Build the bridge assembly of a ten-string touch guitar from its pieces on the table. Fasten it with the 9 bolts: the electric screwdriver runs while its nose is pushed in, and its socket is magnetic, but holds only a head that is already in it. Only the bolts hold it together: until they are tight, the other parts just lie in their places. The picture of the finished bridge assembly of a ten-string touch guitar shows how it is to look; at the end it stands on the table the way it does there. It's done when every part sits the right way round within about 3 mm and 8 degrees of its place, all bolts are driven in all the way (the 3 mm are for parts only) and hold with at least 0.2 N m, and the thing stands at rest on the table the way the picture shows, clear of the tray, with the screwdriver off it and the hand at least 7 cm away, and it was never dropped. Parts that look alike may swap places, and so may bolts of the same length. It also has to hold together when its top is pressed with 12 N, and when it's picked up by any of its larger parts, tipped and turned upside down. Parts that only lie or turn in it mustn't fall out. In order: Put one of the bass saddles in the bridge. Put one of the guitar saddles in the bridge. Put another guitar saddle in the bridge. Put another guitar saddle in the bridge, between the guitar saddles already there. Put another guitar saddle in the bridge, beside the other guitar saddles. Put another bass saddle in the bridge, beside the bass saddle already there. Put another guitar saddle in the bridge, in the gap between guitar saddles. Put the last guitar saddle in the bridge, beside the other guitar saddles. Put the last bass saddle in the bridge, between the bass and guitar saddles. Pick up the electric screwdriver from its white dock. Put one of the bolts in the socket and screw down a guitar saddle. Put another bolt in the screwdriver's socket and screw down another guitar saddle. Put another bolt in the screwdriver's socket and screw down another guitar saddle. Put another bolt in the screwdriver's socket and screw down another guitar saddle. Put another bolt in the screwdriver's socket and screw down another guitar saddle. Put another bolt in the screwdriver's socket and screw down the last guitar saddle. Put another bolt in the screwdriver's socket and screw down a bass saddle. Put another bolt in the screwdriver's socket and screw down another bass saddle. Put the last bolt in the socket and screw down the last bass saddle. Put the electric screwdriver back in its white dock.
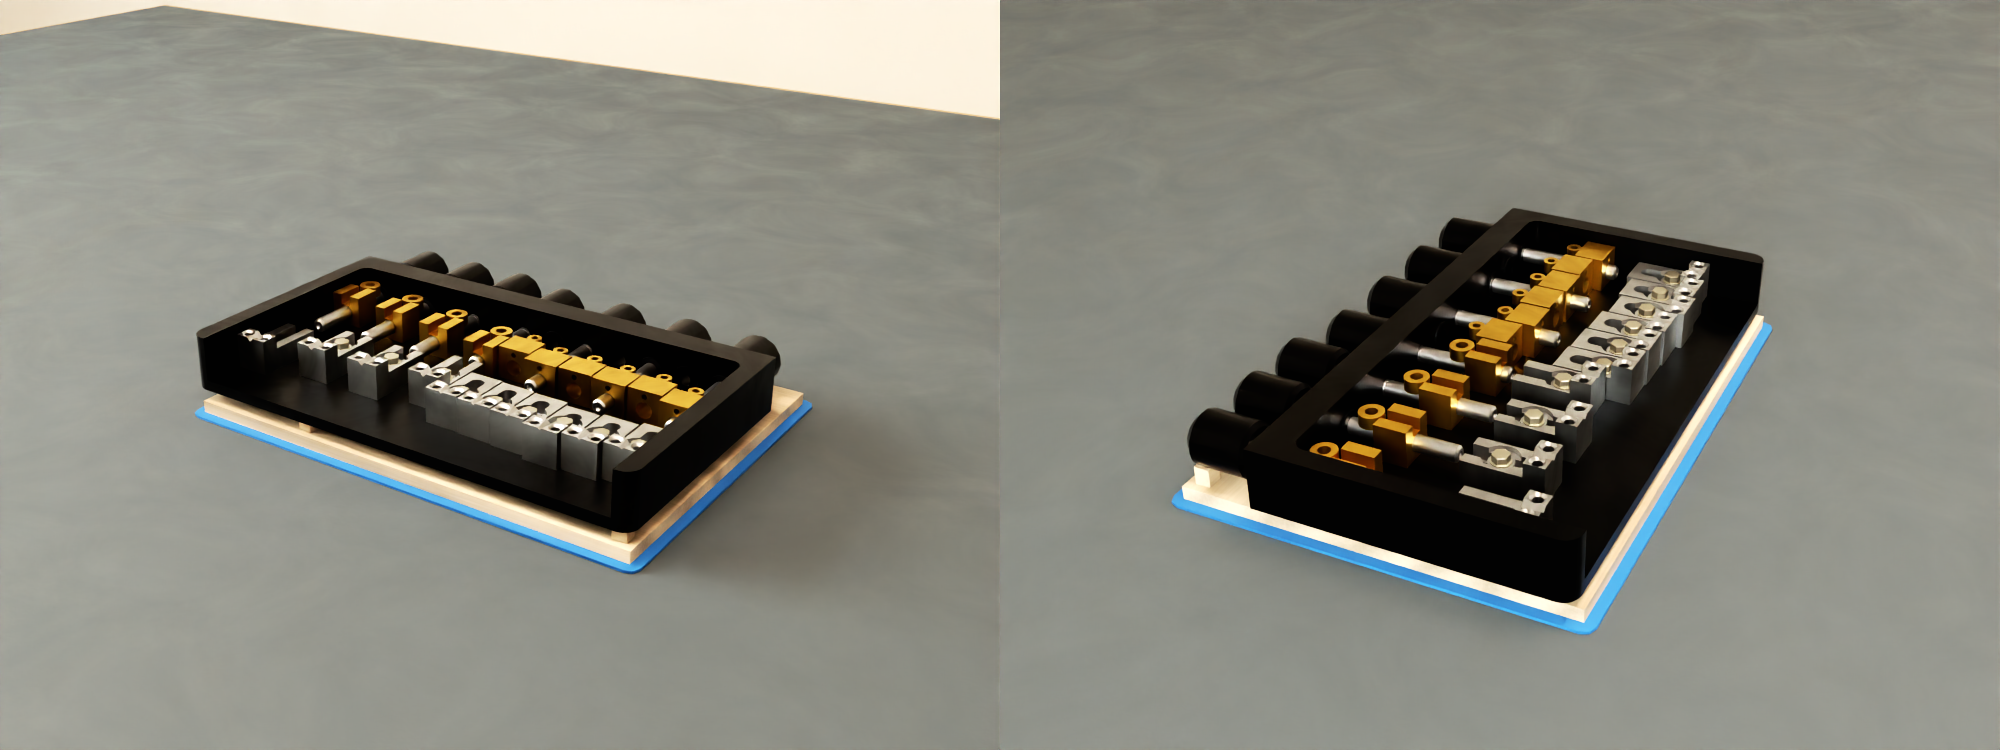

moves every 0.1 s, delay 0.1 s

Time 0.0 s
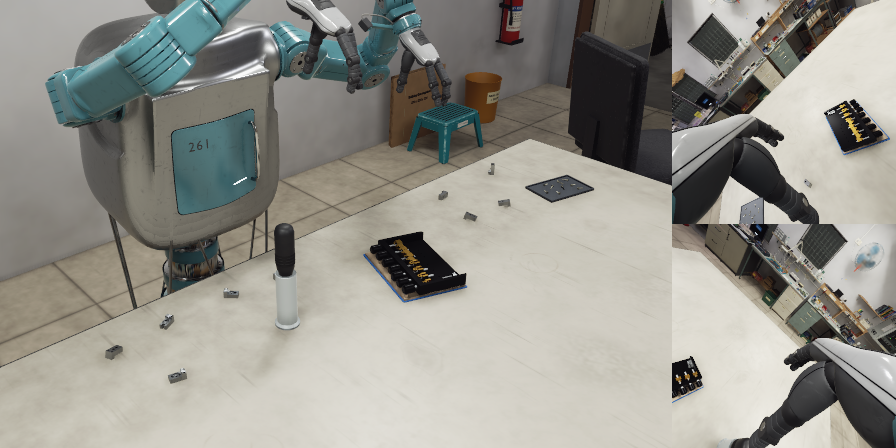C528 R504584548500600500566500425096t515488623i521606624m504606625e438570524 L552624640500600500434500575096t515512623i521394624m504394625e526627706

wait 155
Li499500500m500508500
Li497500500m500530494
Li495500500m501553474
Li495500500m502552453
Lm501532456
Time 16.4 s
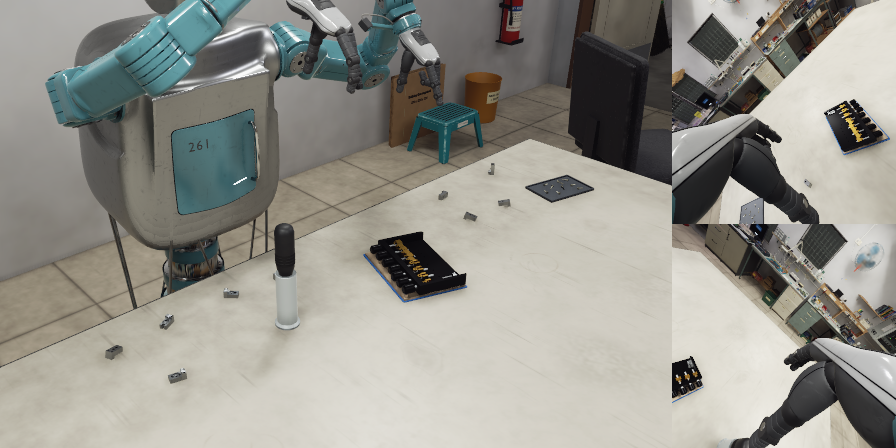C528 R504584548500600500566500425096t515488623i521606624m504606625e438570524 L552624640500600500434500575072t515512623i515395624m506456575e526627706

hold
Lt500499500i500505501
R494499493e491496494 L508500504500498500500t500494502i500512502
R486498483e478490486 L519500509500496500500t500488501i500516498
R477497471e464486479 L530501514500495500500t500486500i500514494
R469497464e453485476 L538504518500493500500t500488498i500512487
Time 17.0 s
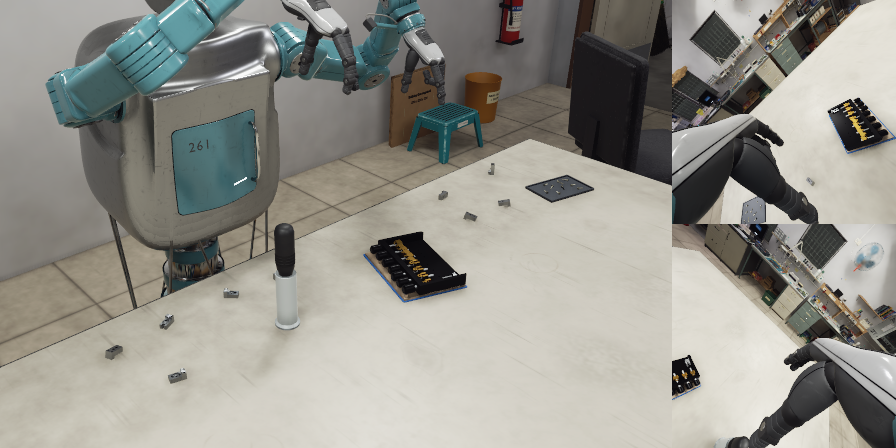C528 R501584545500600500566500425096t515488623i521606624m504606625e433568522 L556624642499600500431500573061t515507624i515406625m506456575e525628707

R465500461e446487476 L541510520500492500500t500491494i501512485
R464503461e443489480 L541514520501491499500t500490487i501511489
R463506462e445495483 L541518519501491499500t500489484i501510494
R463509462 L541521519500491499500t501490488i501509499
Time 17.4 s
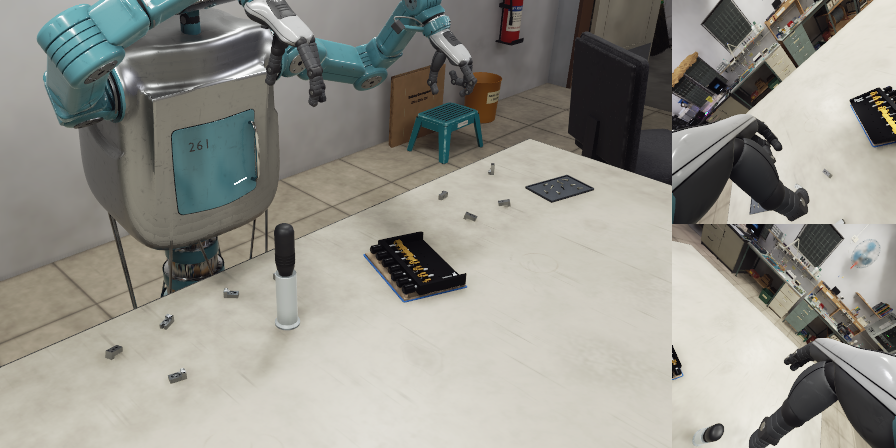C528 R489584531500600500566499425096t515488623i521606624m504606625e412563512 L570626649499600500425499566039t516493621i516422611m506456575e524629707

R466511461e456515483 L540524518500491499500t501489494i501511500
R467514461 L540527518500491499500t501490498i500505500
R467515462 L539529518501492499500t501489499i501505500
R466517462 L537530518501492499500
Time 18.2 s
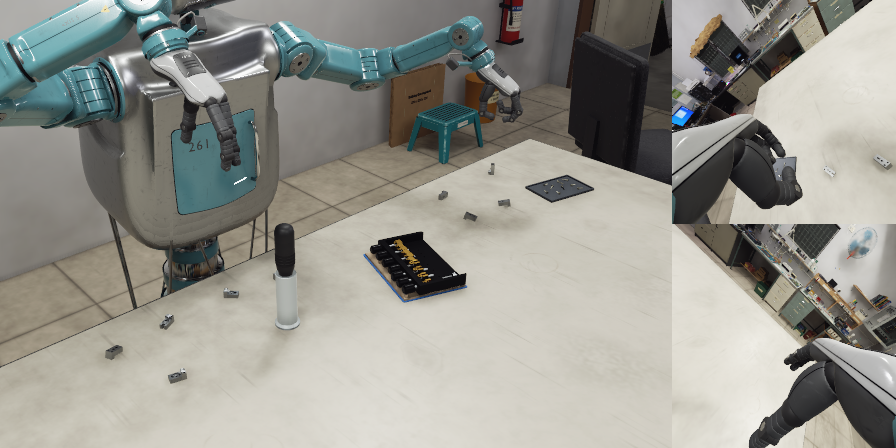C528 R460596499501600500567500425096t515488623i521606624m504606625e375579502 L602649664499600500411499545009t518470607i518437608m506457574e524630706

R471528467 L526541512500492499500t501489496m500500497e505499496
R472531468 L525542511500492499500t500503502i499493503m500500499
R473533470 L523544510500491499500t500505504m500500502
R475536471 L521545509500491499500
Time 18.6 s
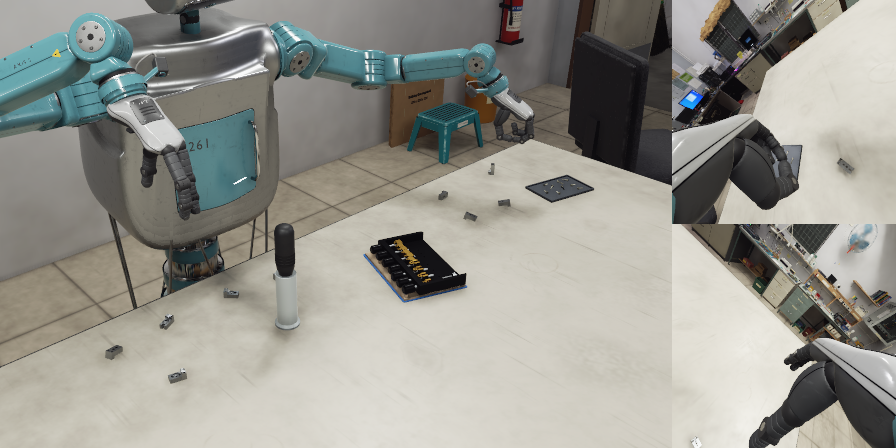C528 R445609483500600500567500425096t515488623i521606624m504606625e360589504 L616668671499600500405499533000t518463603i520447603m507457571e527630704

R477538473 L519546508500491499500
R479540474 L517546507500492499500m500500502
R483536479 L513541505500493499500
R487528486 L509532504500494499500
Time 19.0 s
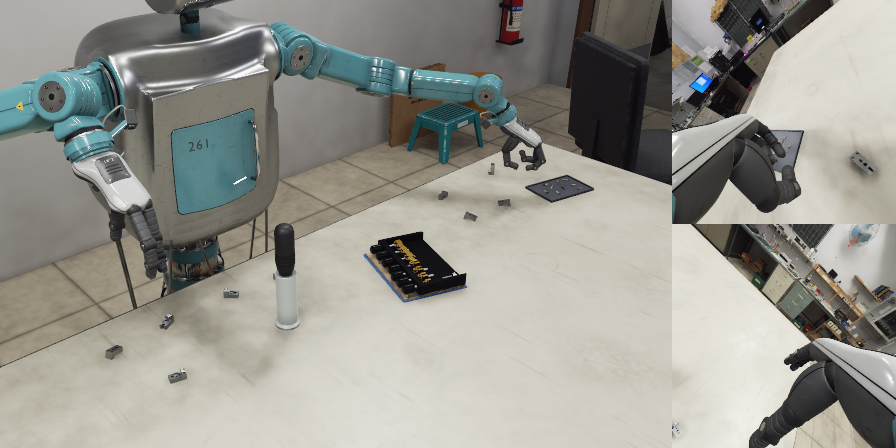C528 R435625471500600500566500425096t515488623i521606624m504606625e350597508 L624688675499600500402499520007t518469607i518437607m507457573e531633698

R492517492 L506518502
L502507500
hold
L500501500
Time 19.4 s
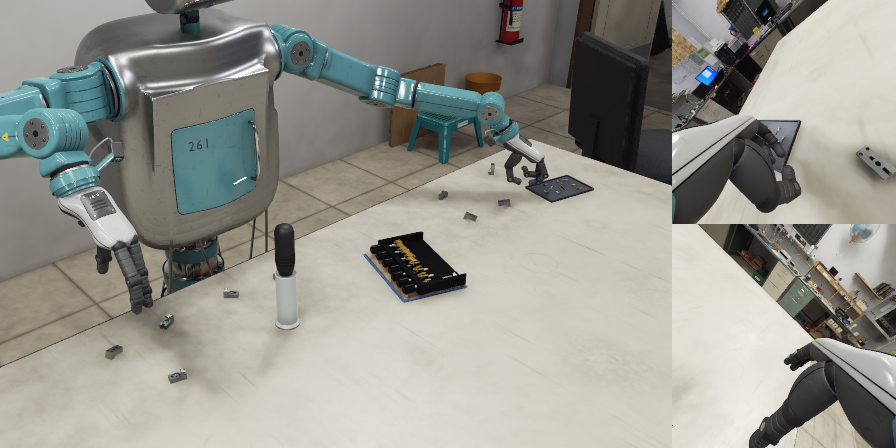C528 R431633467500600500566500425096t515488623i521606624m504606625e347599510 L626696676499600500401499515007t518469607i518437607m507457574e533637693

hold
hold
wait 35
Lt500502500i500498500
L496500495494500501500t499507500i499493500
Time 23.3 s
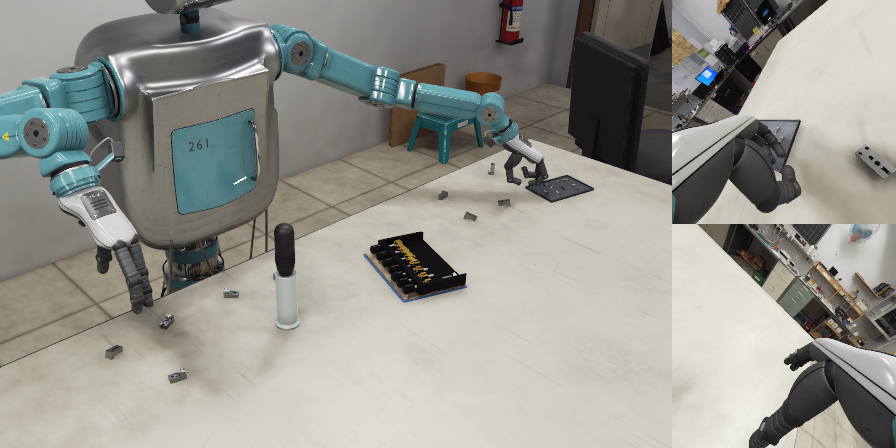C528 R432633467500600500566500425096t515488623i521606624m504606625e347599509 L626697676499600500401499515007t518469607i518437607m507457574e533637693

L491500490487500502500t499510501i498490500
L485501485480500503500
L482502481474500504500t499505500
L480502480471500504500
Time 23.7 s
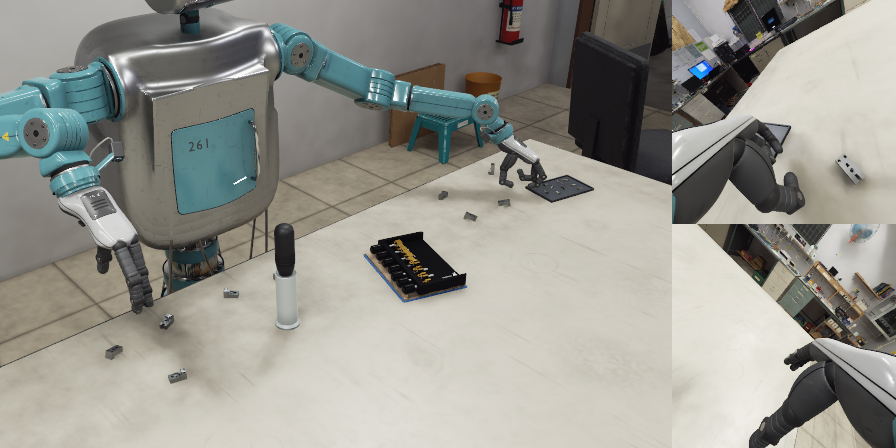C528 R432633467500600500566500425096t515488623i521606624m504606625e347599509 L621697670496597478401500515021t517478607i517428608m507457575e530639694

L480502479470500504500t500501499
L480504479471500504500
L482506481472501504500
L488509486480501503500
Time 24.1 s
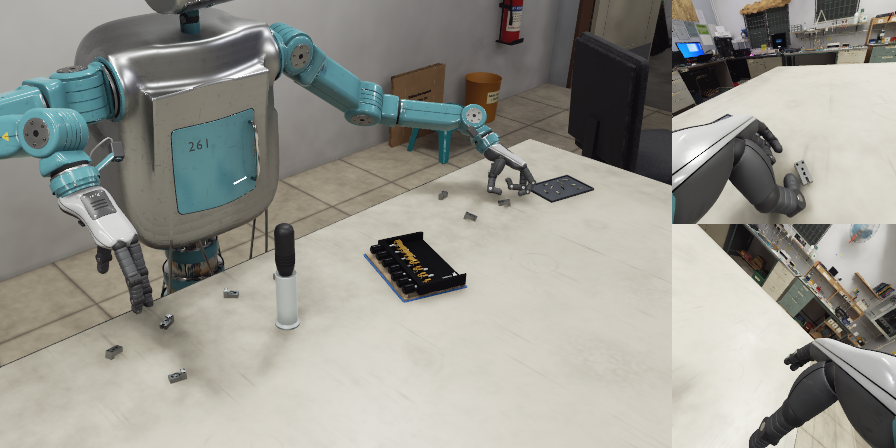C528 R431633467500600500566500425096t515488623i521606624m504606625e347599509 L613698659491579439401500515023t517479606i516427608m507457575e523648693

L494512492
L498510497
L499505499
L499502500
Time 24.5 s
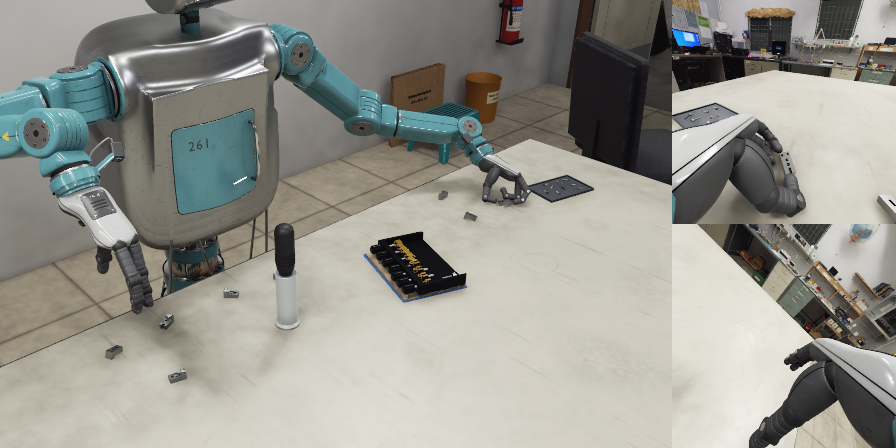C528 R432633467500600500566500425096t515488623i521606624m504606625e347599509 L610701656489570430401500516023t517479606i516427608m507457575e522652689

Lt500498500i500502500
L500501500t501493500i501507500
Lt501491500i501506500
Lt500497499i500502499m500500499
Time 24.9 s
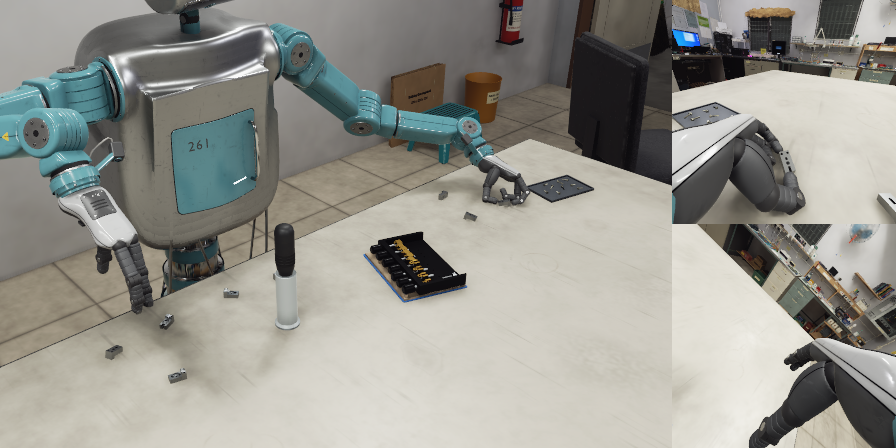C528 R431633467500600500566500425096t515488623i521606624m504606625e347599509 L610702656489571430401500516017t517476606i517431608m507457575e522652689

Lt500496498i501503498m500500497
Lt500496498i501505498
Lm500500497
Lt500495499i501507498m500500497
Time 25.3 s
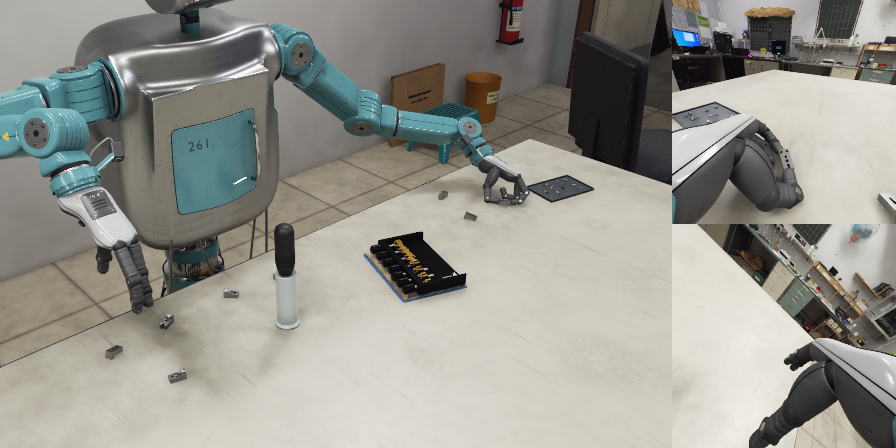C528 R432633467500600500566500425096t515488623i521606624m504606625e347599509 L610702656489571430401500516014t517473605i518432607m507457572e522652689

Lt500494499m500500497
Lm500500497
Li501507498m500500497
L500499500502500500500m500500497
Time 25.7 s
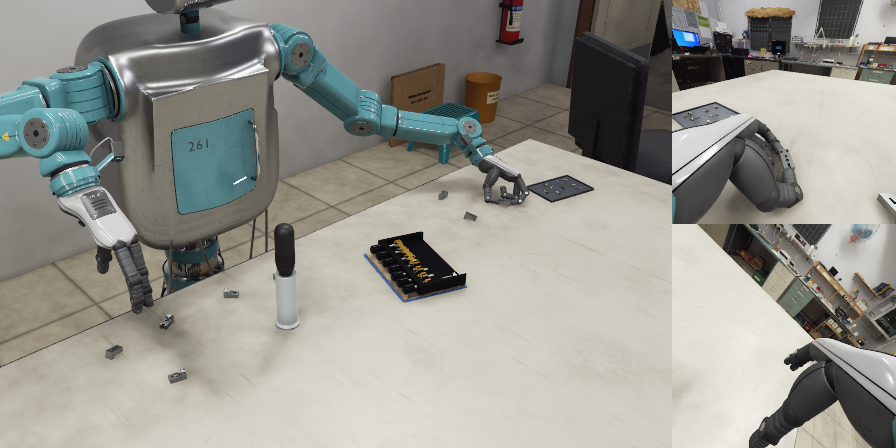C528 R432633467500600500566500425096t515488623i521606624m504606625e347599509 L610702656489571430401500516013t517472606i518433607m507457568e522652689

L500497499506500499500m500500497
L500495499513500498500i501507497m500500497
L500495499523500497500
L500495498529500496500m500499498
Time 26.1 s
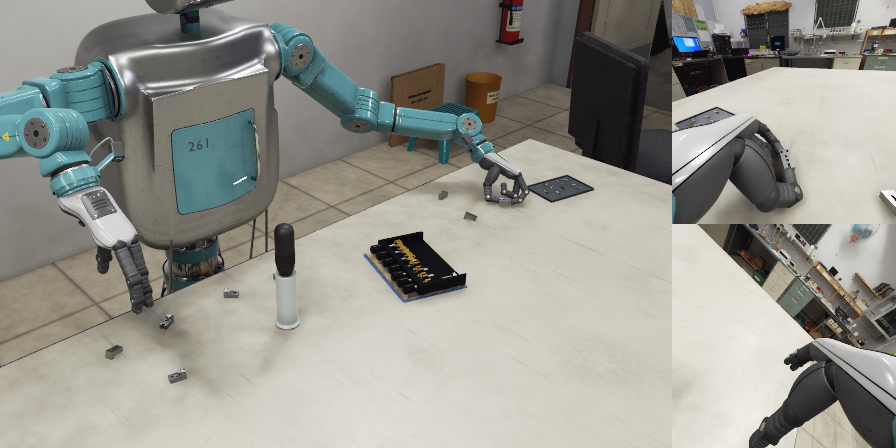C528 R432633467500600500566500425096t515488623i521606624m504606625e347599509 L610701656490580441401500516013t517472606i517433608m507456565e521652691

L500496497531500495500
L500498497531500495500m500499499
L500499496531500495500
L500498496531500495500
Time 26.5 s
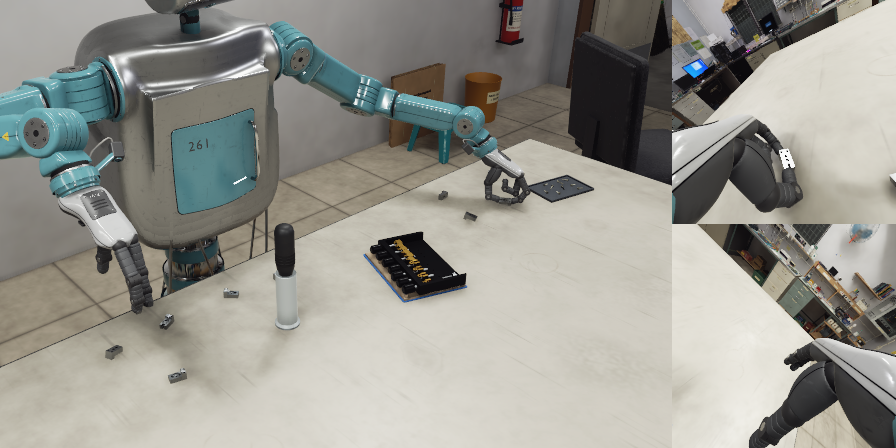C528 R432633467500600500566500425096t515488623i521606624m504606625e347599509 L610700657496598483401499516013t517472606i517433608m507455563e522644699

L500498497532500495500
L500499498532500495500
L500499498532500495500
L500500498532500495500
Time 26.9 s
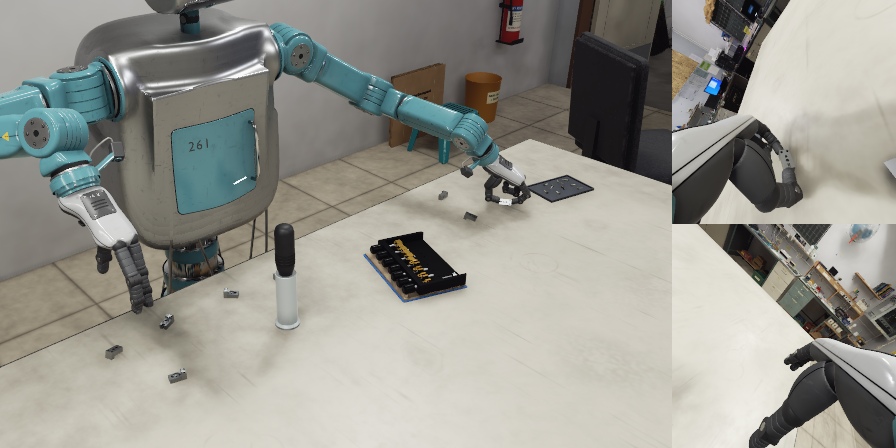C528 R432633467500600500566500425096t515488623i521606624m504606625e347599509 L610699657504596529401499516013t517472606i517433608m507455563e528642694

L500502497531500495500t501494498
L500503497527500496500
L500503498519500497500
L500503499511500498500t500497499i500504498
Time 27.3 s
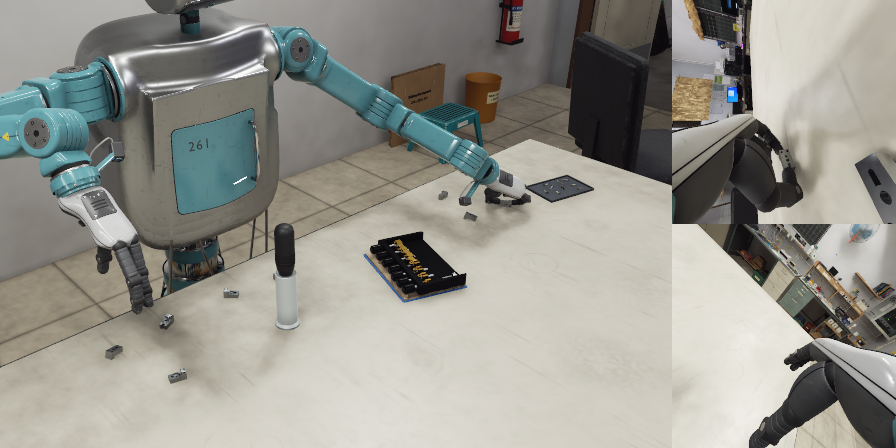C528 R432633467500600500566500425096t515488623i521606624m504606625e347599509 L610699657509575565401499515013t518472606i517433607m507455563e532646682

Lt499500500i500501500
L500502500t499501500i500499500
Lt500502500i500498500
Lt500502500i500498500
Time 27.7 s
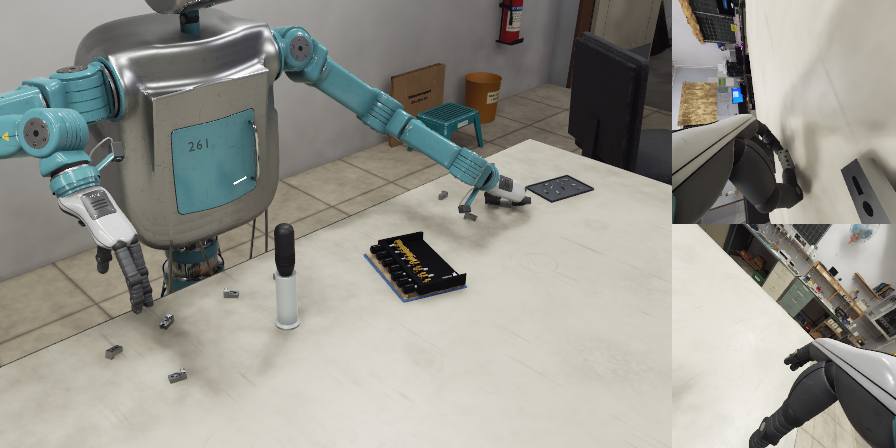C528 R432633467500600500566500425096t515488623i521606624m504606625e347599509 L611699657510571570401500515014t517473606i517432608m507455563e533648679

Lt500503500i500497500
Lt499507501i499494500m500501504
Li499495500m500500506
Lt499504500m500500506
Lm500500506
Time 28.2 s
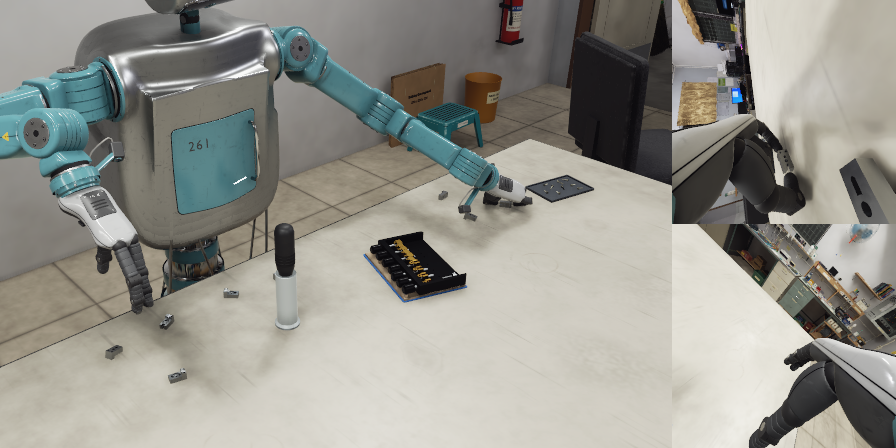C528 R432633467500600500566500425096t515488623i521606624m504606625e347599509 L611699658510571570401500515023t517480607i516426608m507456566e533648679

Lm500501505
L500498500m500501504
L502494502494500501500
L506486506485500503500
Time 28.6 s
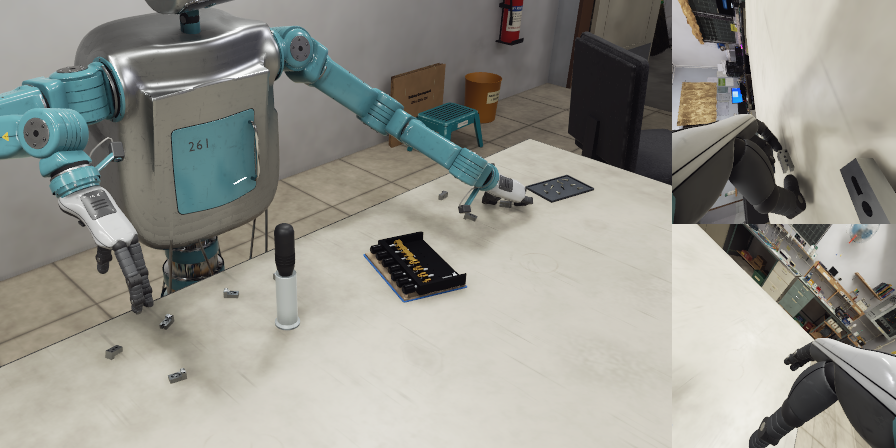C528 R432633467500600500566500425096t515488623i521606624m504606625e347599509 L611699658510571570401500515025t516481606i516425608m507457573e533648679

L512484513477500504500t501496500i501505500m500500501
L520489521472500505500t501490500i501511500
L526496526469500505500t501489500i501511500
L529499529468500505500t501492500i501505500
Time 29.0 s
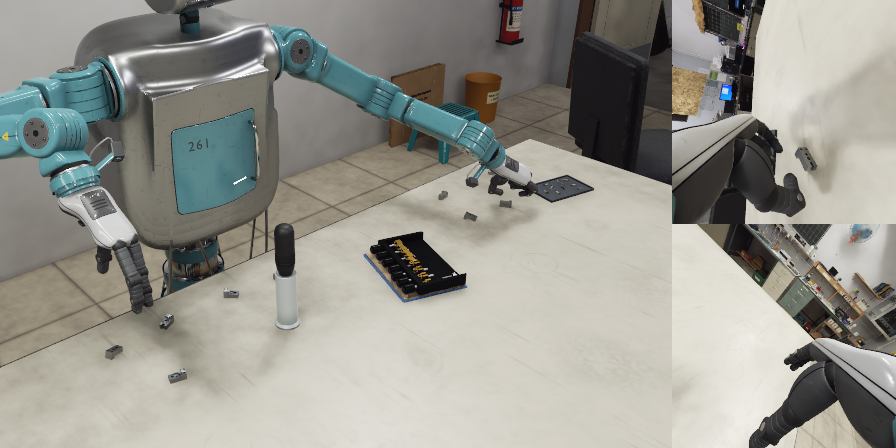C528 R431633467500600500566500425096t515488623i521606624m504606625e347599510 L615695662506589545401499515019t517477607i517430608m507457574e532641689

L527500527471499504500t500501500
L522501521477499502500t500504499i501502499m500500499
L514501513485500501500t500501498i501506497m500500497
L506501505493500500500t500496498i501508497
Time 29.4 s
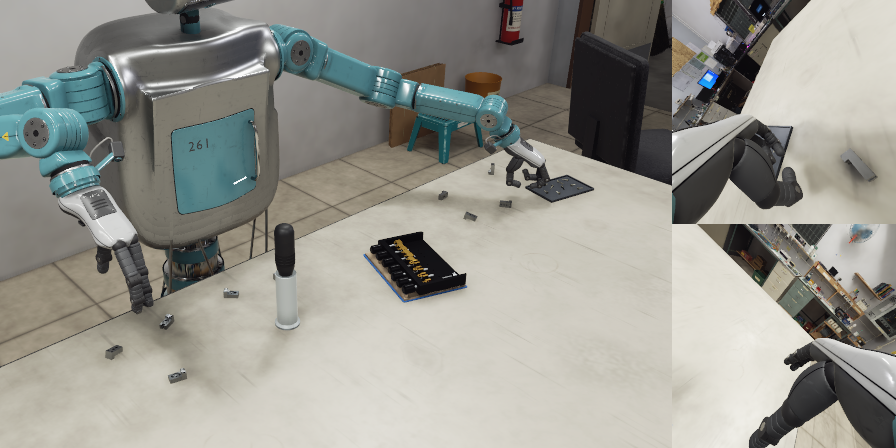C528 R432633467500600500566500425096t515488623i521606624m504606625e347599510 L626696671500600506401499515011t517472606i518435608m507457574e534637691

L501501501t500494498m500500497
Lt500495499i500504499m500500497
Lt500500502i499495503m500500502
Lt500501502m500500502
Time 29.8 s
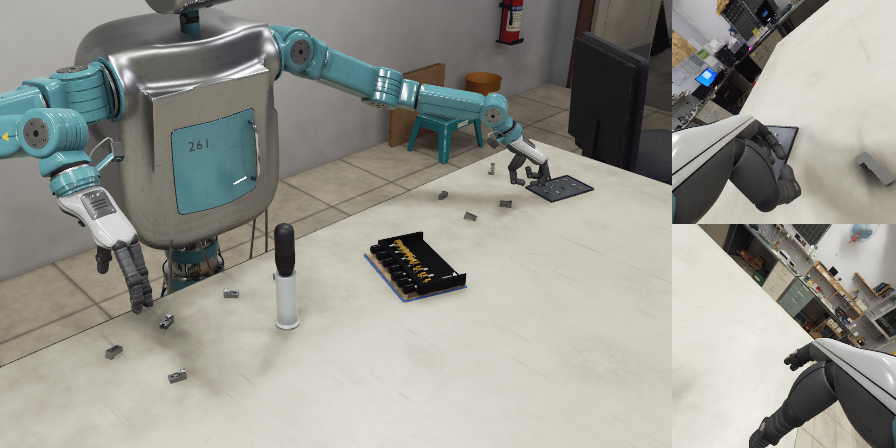C528 R431633467500600500566500425096t515488623i521606624m504606625e347599509 L628696672500600500401500515003t517468604i519443605m507457570e534637690

Lm500501503
Lm500500502
hold
hold
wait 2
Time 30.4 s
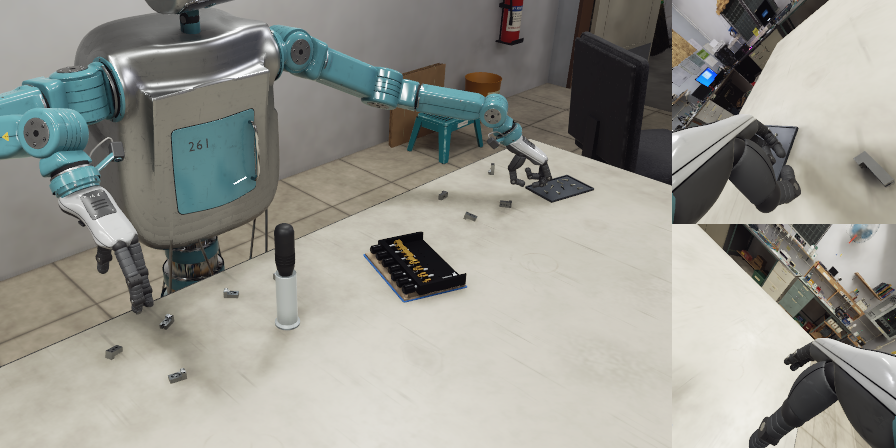C528 R432633467500600500566500425096t515488623i521606624m504606625e347599509 L628696672500600500401500515006t517469606i518437608m507457574e534637690

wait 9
L498500498497500501500t500505501i499496500
L493501494491501502500t499508499i498490500
L487502489483502503500t499509500i498490500
L482502484476502504500t499507501i499493500
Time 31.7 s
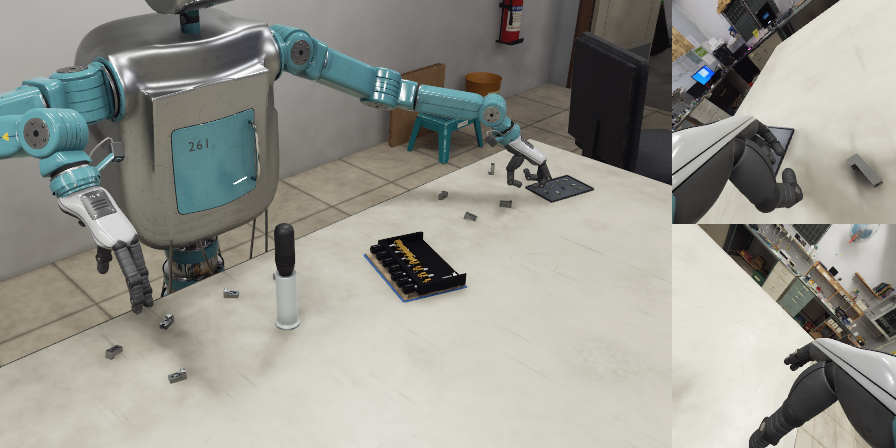C528 R432633467500600500566500425096t515488623i521606624m504606625e347599509 L626697670498600491401499516015t517474606i517431608m507457574e533637691

L480502482473502505500t500504501
L479502481471503506500t500502500
L480503481471503506500
L480505481471503505500
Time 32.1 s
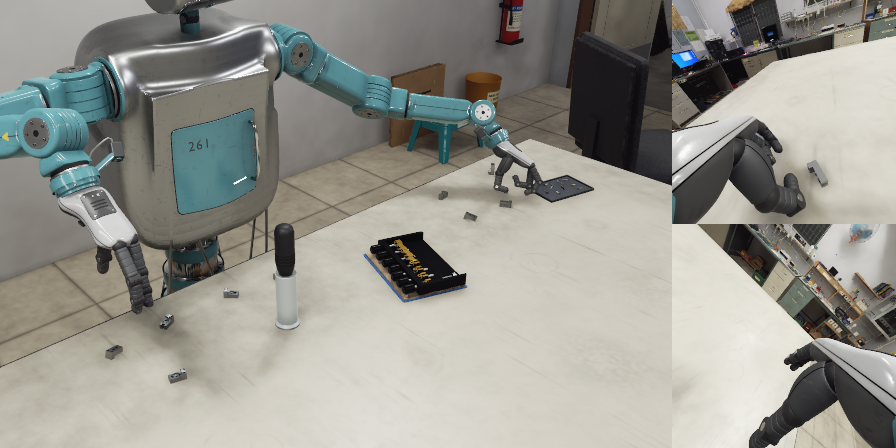C528 R432633467500600500566500425096t515488623i521606624m504606625e347599509 L617697661489588453402499520022t517479607i516427608m507457574e528643692

L483508484475502505500
L489512490486501503500
L495512495
L498509498
